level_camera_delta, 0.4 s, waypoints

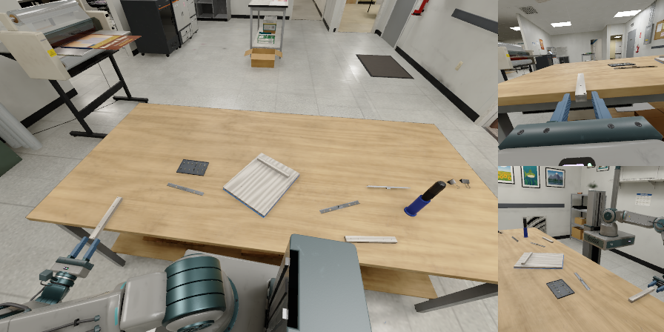R -623 777 324, 14 0 99, 99 0 -14, 40. Base. Head -80 47. Camera 785, 0 73 69, 100 0 0

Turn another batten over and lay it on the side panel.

R505500537 B500500500
